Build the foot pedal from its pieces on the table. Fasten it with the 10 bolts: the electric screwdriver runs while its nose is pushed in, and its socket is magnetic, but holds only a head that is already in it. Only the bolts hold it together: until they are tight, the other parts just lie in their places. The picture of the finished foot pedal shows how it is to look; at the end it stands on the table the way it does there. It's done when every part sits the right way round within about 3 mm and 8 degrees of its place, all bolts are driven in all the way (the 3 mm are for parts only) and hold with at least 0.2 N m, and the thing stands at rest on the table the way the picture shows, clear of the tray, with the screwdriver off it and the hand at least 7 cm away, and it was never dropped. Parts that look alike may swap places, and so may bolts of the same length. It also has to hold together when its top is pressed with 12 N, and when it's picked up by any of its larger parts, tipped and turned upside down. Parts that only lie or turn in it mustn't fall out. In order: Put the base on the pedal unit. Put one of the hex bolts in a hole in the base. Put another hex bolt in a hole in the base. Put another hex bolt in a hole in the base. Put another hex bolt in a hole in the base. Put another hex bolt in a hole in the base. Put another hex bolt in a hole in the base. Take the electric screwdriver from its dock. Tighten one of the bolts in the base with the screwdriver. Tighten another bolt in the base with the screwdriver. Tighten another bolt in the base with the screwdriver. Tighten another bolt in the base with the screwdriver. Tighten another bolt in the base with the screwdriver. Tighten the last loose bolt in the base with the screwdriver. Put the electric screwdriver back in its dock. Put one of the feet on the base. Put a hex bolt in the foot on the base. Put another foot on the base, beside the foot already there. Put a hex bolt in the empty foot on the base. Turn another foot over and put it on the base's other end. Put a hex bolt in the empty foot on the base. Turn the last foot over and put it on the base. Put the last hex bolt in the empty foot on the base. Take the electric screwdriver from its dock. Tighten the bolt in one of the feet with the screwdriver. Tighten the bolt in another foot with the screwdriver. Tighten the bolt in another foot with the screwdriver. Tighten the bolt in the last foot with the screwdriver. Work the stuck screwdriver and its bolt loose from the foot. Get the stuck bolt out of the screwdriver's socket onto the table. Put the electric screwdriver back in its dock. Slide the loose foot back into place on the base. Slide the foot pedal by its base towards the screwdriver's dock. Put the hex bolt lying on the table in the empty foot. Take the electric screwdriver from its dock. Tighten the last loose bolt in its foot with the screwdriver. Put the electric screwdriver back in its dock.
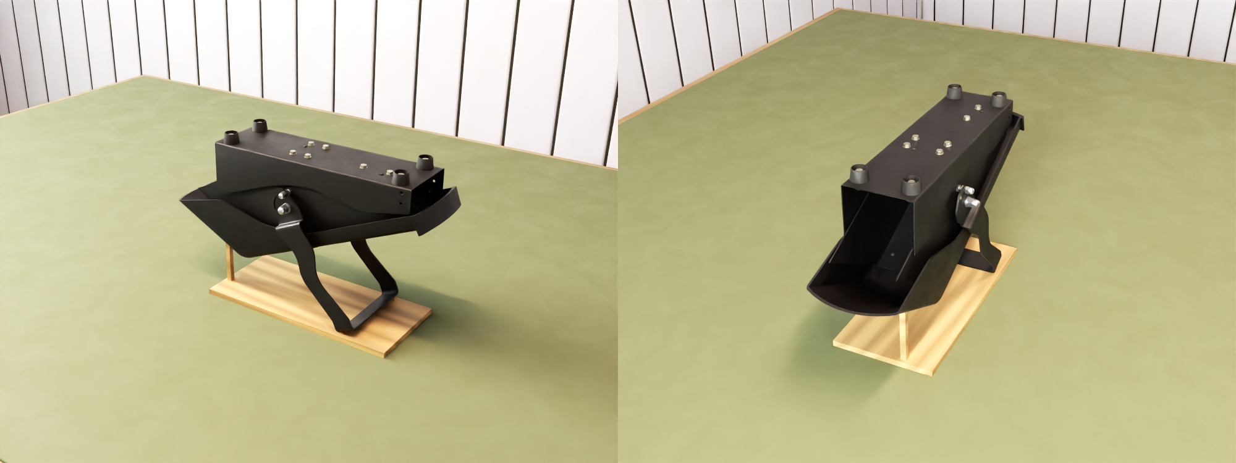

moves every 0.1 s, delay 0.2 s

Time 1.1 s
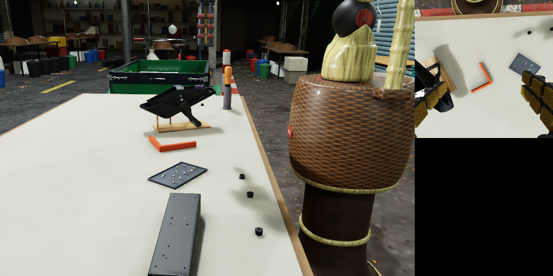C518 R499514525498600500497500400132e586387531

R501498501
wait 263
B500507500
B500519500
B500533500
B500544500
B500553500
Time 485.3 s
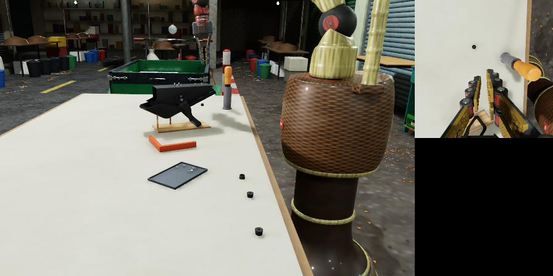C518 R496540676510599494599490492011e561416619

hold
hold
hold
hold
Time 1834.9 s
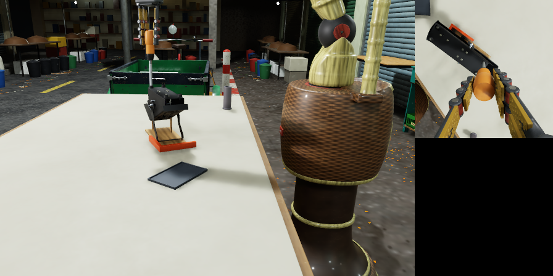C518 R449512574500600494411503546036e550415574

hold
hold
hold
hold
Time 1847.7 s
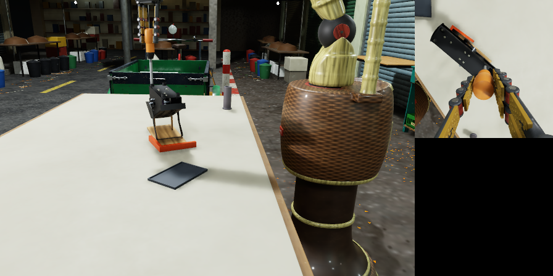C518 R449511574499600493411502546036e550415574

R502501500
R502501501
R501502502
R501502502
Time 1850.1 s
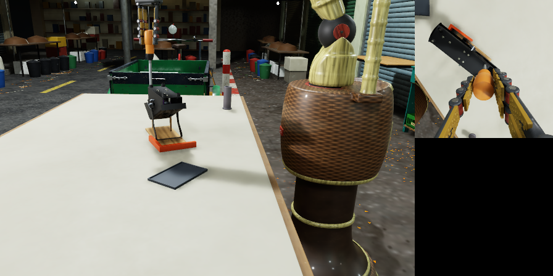C518 R448512576499600493411502546036e549415575

hold
hold
hold
hold
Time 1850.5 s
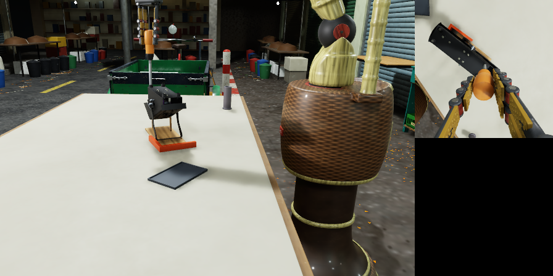C518 R448512576499600494411502546036e549415575

R502501498501500499540
R502501499501500499540
R502501499501500500540
R502501499501500500540
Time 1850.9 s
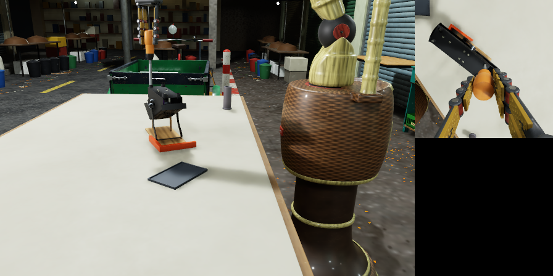C518 R448512576499600493411503546036e549415575

R502498500501500500535
hold
hold
R501499501
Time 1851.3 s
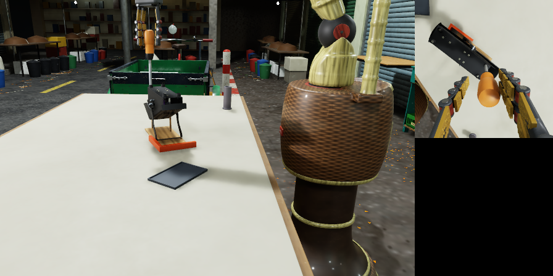C518 R448513575500600494411503546063e549415574

hold
hold
hold
hold
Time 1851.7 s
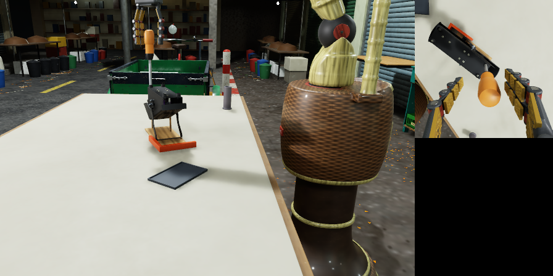C518 R448513575500600494411502546080e549415574

hold
hold
hold
hold
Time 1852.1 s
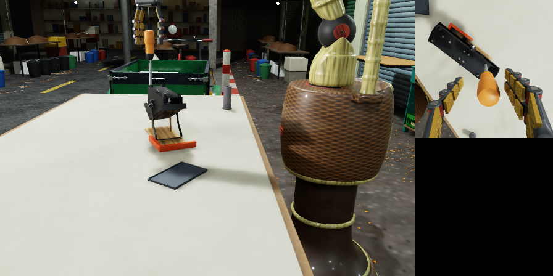C518 R448513575500600494411502546080e549415574

hold
hold
hold
hold
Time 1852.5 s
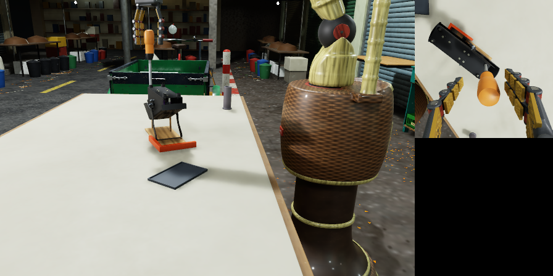C518 R448513575500600494411502546080e549415574

hold
hold
hold
hold
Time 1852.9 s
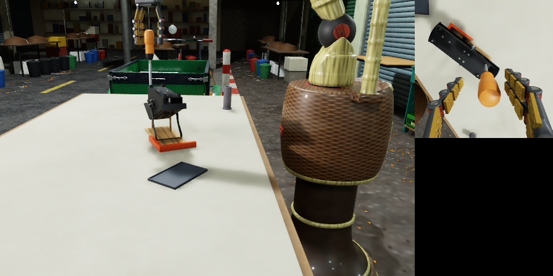C518 R448513575500600494411502546080e549415574

hold
hold
hold
hold
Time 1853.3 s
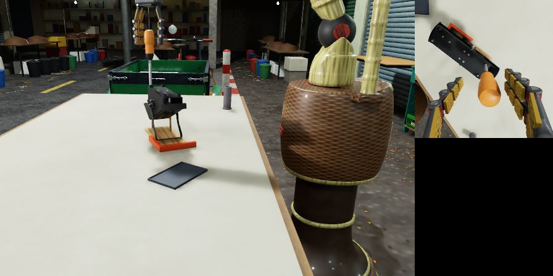C518 R448513575500600494411502546080e549415574

hold
hold
hold
hold
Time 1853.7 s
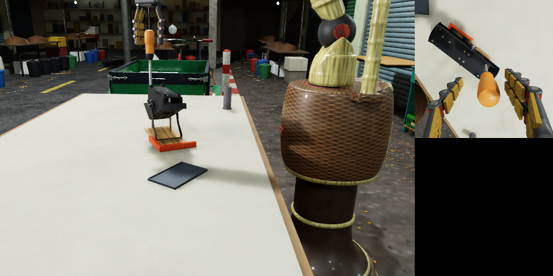C518 R448513575500600494411502546080e549415574

hold
hold
hold
hold
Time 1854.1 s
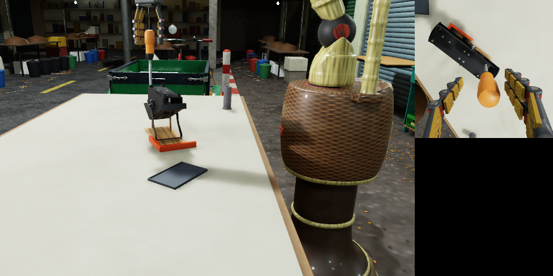C518 R448513575500600494411502546080e549415574

hold
hold
hold
hold
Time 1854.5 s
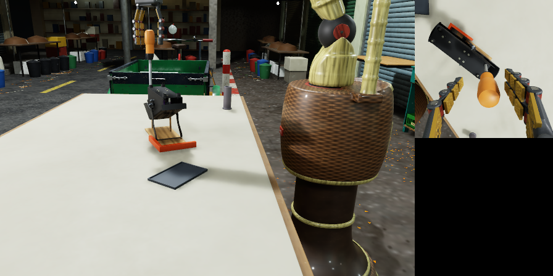C518 R448513575500600494411502546080e549415574

hold
hold
hold
hold
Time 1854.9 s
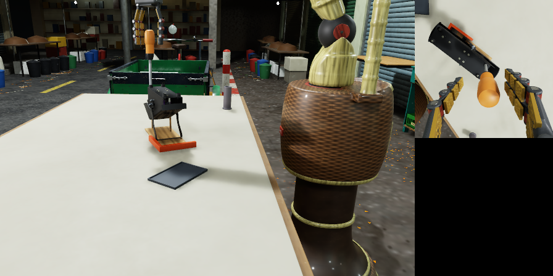C518 R448513575500600494411502546080e549415574

hold
hold
hold
hold
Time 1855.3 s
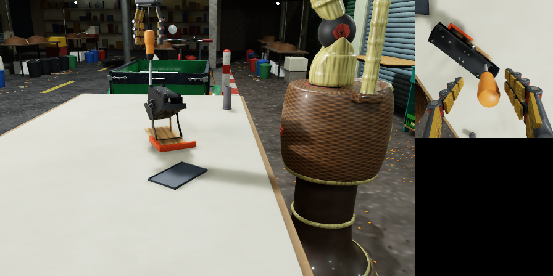C518 R448513575500600494411502546080e549415574

hold
hold
hold
hold
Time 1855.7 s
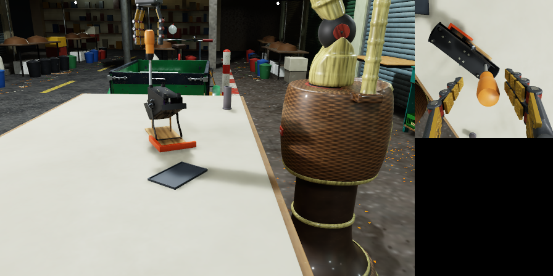C518 R448513575500600494411502546080e549415574

hold
hold
hold
hold
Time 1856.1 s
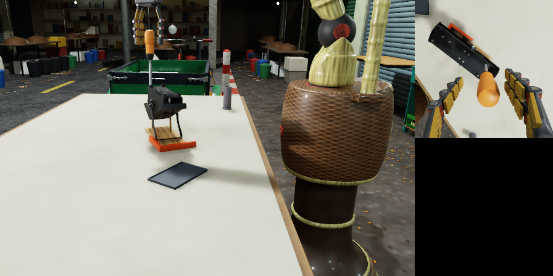C518 R448513575500600494411502546080e549415574

hold
hold
hold
hold
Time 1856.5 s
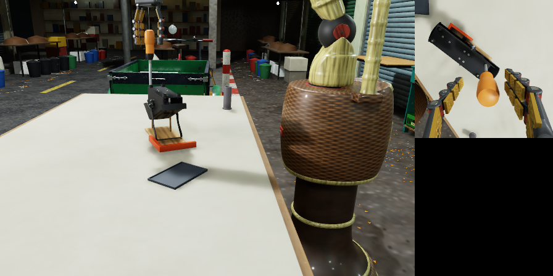C518 R448513575500600494411502546080e549415574

hold
hold
hold
hold
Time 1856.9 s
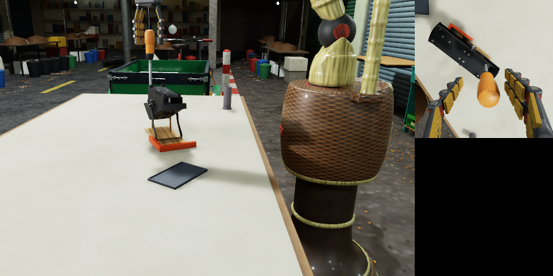C518 R448513575500600494411502546080e549415574

hold
hold
hold
hold
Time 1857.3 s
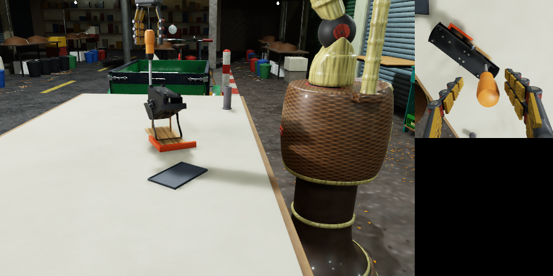C518 R448513575500600494411502546080e549415574

hold
hold
hold
hold
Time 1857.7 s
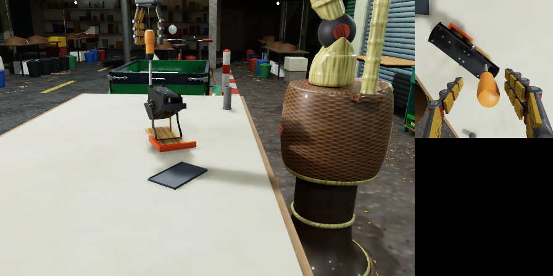C518 R448513575500600494411502546080e549415574

hold
hold
hold
hold
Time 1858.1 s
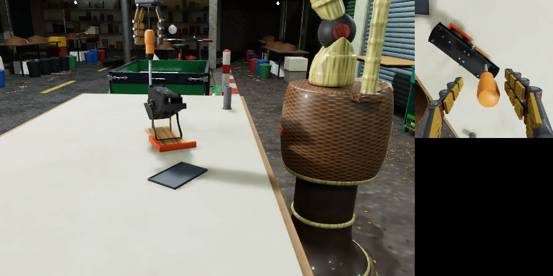C518 R448513575500600494411502546080e549415574

hold
hold
hold
hold
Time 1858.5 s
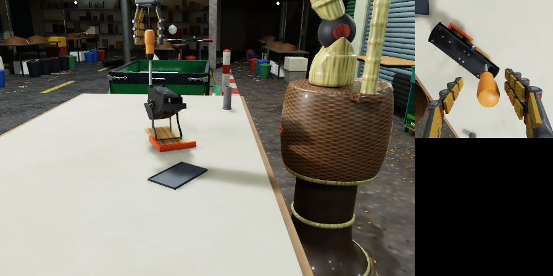C518 R448513575500600494411502546080e549415574

hold
R501498502500497500500
R501498504499493501500
R502498505499486501500
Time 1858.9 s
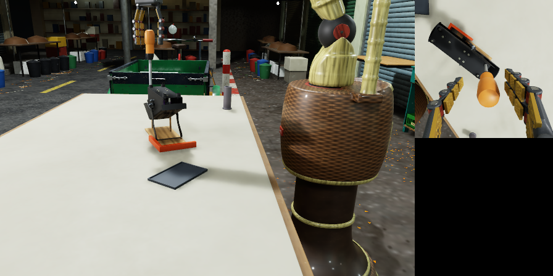C518 R448513575500600494411502546080e549415574

R502499506500480502500
R502499506500472503500
R501499505500466504500
R501498504500460504500
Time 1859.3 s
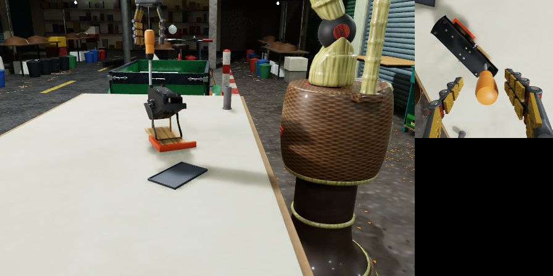C518 R449513577499600493405501530080e549416575

R501498503500456504500
R501498502500452504500
R501499502500450505500
R502499501500448505500
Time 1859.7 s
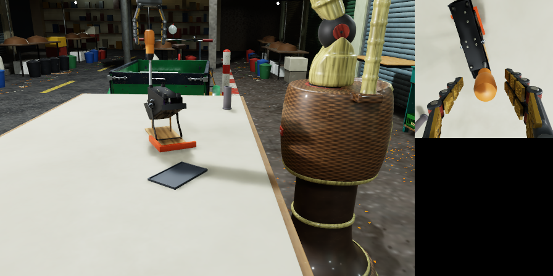C518 R449513580498600493403496478080e549416576

R502499501500448505500
R502498501500450505500
R501498501500452505500
R501498501500455505500
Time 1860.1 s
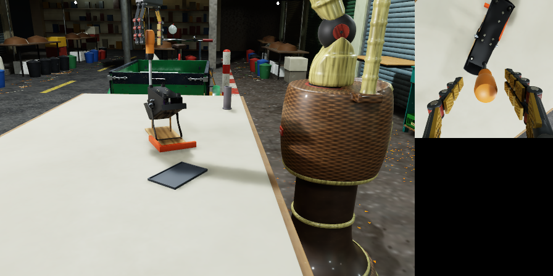C518 R449513581498600491441491420080e549416576

R501498501500458505480
R501499501500464504500
R502498502501469503500
R501498501501477503500
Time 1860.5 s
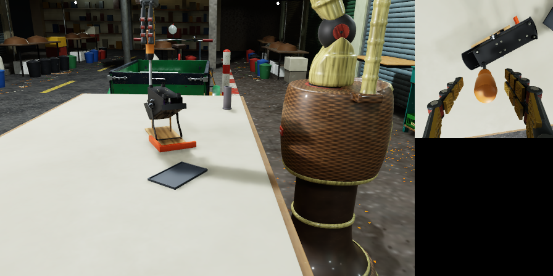C518 R447513582498599489501489401080e549416576

R501498500500485502500
R501498500500492501500
hold
hold
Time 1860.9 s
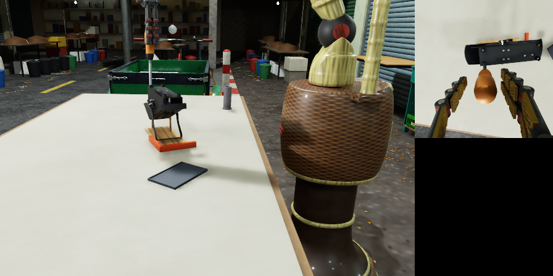C518 R447513582498599489535490407062e549416576

hold
hold
hold
hold
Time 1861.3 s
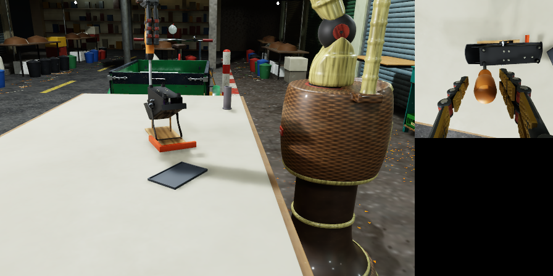C518 R446513582498599489538491408060e549416576

hold
hold
hold
hold
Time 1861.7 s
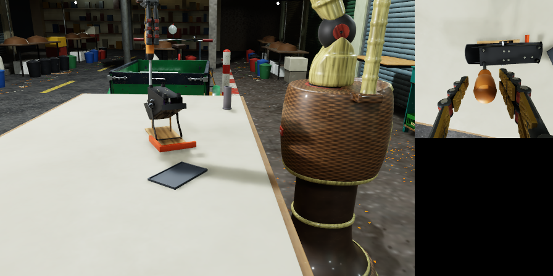C518 R446513582498599489537491408060e549416576

hold
hold
hold
hold
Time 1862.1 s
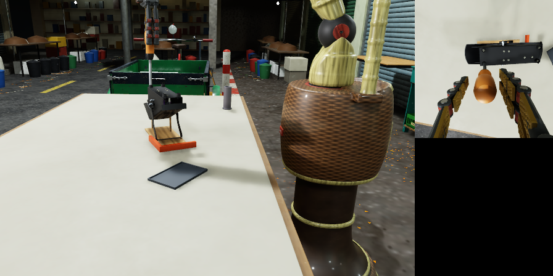C518 R446513582498599489537491408060e549416576

hold
hold
hold
hold
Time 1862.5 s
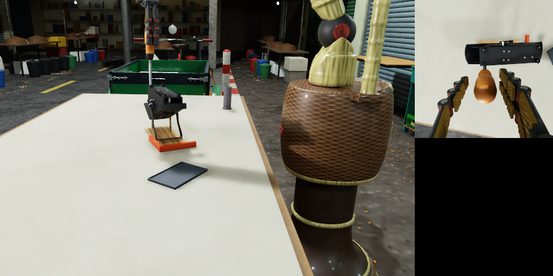C518 R446513582498599489537491408060e549416576

hold
hold
hold
hold
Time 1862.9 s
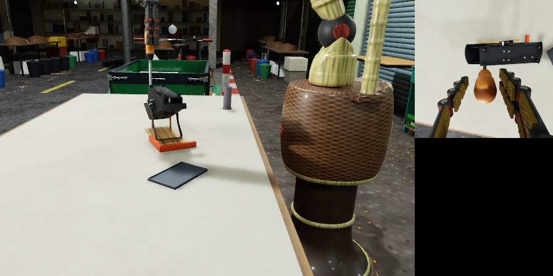C518 R446513582498599489537491408060e549416576

hold
hold
hold
hold
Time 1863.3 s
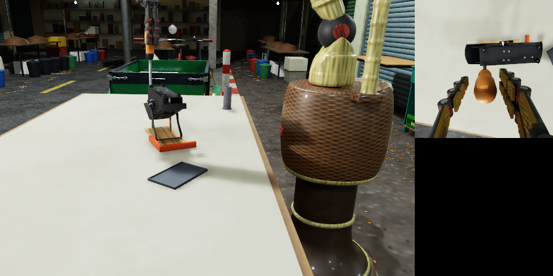C518 R446513582498599489537491408060e549416576

hold
hold
hold
hold
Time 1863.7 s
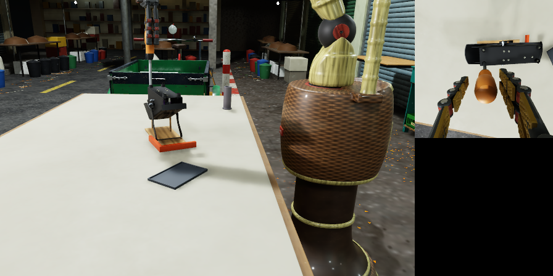C518 R446513582498599489537491408060e549416576

hold
hold
hold
hold
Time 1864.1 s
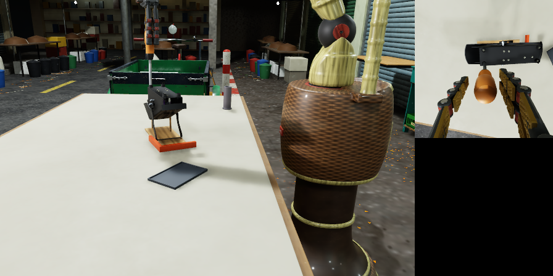C518 R446513582498599489537491408060e549416576

hold
hold
hold
hold
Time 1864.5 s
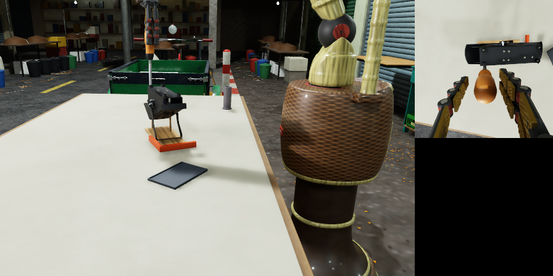C518 R446513582498599489537491408060e549416576

hold
hold
hold
hold
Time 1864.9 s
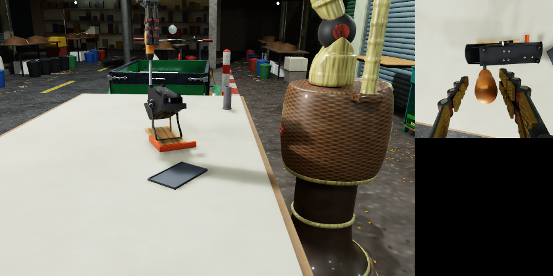C518 R446513582498599489537491408060e549416576

hold
hold
hold
hold
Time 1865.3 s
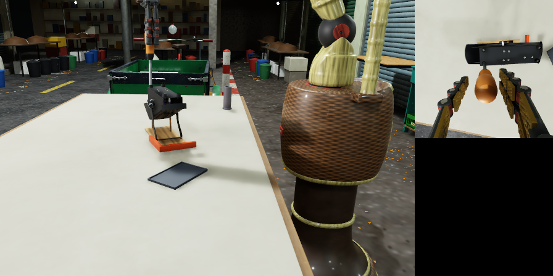C518 R446513582498599489537491408060e549416576

hold
hold
hold
hold
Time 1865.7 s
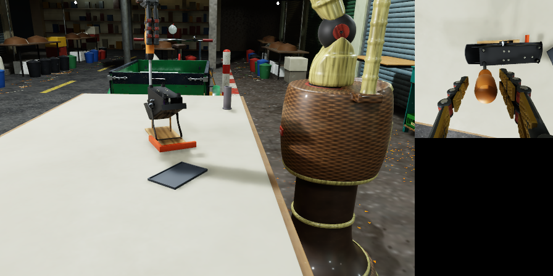C518 R446513582498599489537491408060e549416576

hold
hold
hold
hold
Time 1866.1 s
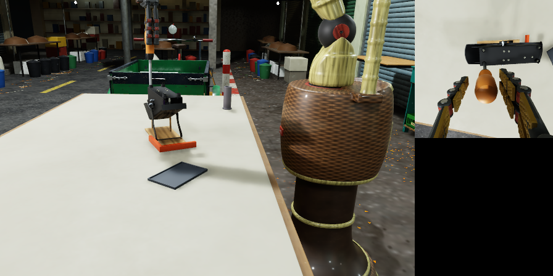C518 R446513582498599489537491408060e549416576

hold
hold
hold
hold
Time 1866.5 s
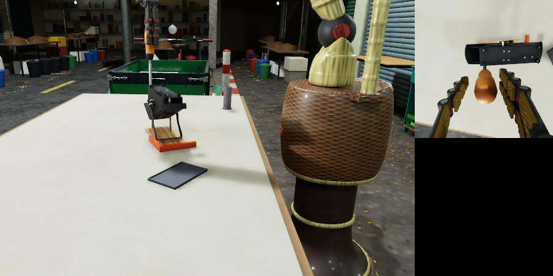C518 R446513582498599489537491408060e549416576

hold
hold
hold
hold
